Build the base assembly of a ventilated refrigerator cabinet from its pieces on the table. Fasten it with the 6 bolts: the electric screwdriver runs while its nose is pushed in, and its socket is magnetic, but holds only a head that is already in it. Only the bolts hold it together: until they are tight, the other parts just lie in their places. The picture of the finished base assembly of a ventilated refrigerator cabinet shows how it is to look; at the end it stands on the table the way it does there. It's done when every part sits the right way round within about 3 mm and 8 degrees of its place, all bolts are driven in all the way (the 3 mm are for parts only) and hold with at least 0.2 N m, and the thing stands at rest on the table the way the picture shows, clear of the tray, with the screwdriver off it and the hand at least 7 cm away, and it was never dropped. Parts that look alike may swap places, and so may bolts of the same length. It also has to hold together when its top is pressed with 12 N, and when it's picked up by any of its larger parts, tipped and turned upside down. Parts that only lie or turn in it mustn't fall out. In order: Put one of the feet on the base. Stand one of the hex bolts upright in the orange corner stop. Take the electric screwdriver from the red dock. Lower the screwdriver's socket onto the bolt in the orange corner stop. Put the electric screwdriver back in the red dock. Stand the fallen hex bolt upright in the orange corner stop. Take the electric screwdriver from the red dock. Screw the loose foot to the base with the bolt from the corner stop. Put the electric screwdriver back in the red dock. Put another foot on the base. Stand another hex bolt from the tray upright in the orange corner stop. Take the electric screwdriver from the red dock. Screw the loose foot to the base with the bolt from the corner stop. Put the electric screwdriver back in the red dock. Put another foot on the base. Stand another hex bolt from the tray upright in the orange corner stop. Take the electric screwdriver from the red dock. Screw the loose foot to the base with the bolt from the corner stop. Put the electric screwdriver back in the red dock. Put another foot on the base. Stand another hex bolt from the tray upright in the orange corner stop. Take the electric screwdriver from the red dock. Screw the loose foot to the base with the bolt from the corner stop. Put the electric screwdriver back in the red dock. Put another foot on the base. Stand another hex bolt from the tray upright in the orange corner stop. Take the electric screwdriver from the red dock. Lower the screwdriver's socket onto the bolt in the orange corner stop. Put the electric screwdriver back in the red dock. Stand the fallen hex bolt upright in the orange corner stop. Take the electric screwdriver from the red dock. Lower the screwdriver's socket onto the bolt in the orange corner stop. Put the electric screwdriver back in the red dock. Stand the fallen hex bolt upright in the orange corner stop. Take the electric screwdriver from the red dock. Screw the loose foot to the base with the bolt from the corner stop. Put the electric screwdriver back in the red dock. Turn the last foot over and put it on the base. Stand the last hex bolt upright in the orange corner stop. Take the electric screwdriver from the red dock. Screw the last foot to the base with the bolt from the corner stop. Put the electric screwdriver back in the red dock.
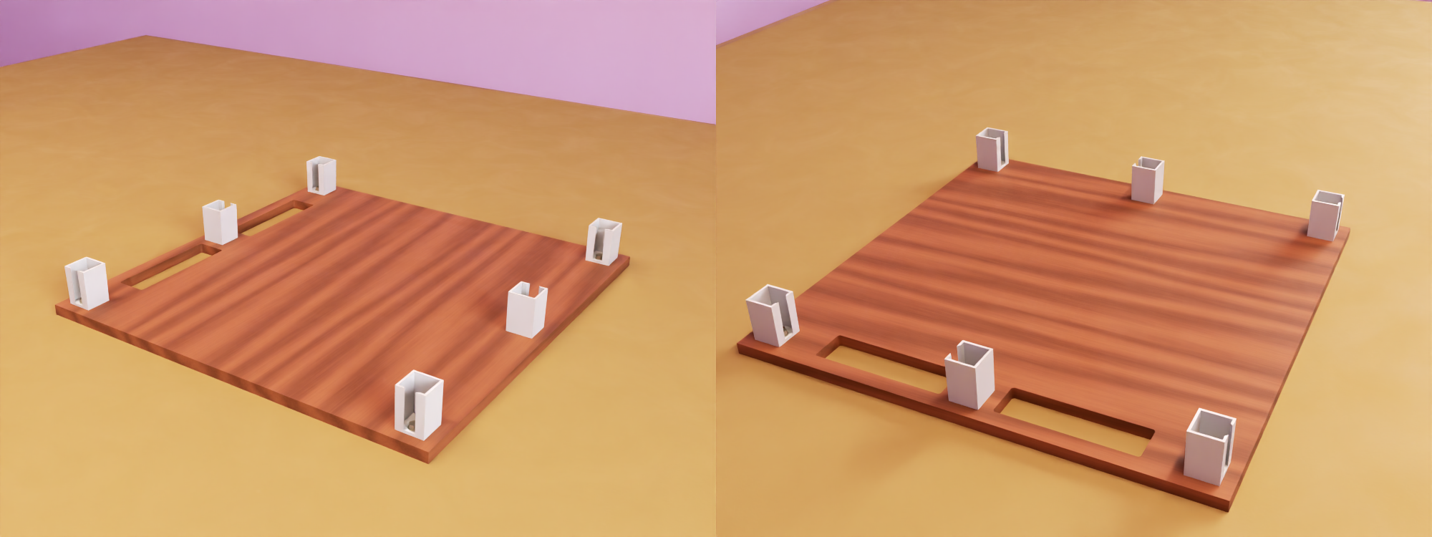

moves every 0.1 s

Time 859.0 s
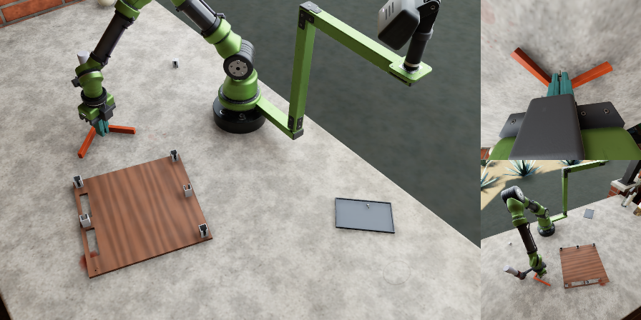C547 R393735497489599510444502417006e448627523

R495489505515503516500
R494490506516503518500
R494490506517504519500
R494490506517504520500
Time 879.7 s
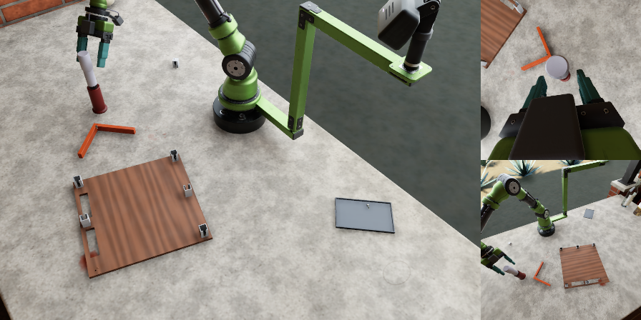C547 R384700534478582447408500538061e460620532

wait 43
R499501498
R498502495
R496504491
R494506487
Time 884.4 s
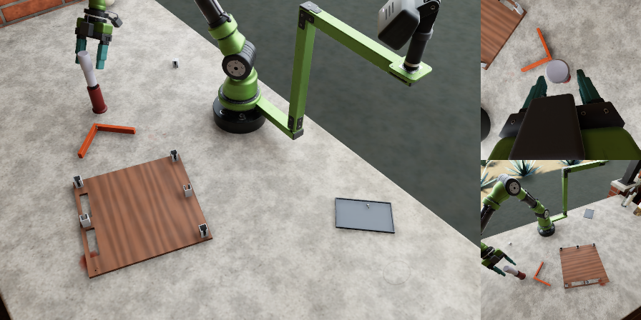C547 R383701532478582447408500538061e459621532

R493507485
R494506485
R496504489
R497503493
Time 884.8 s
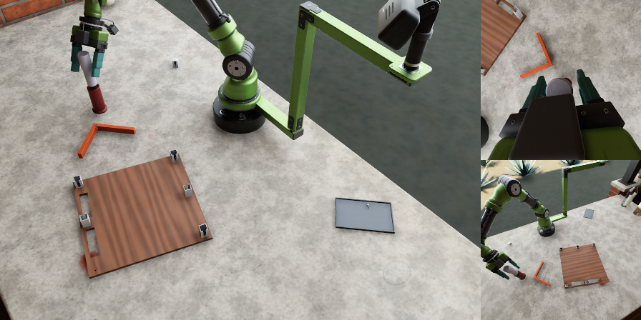C547 R381704526478582447408500538061e458621530

R498502496
hold
hold
R500500500500500500460
R500500500500500500460
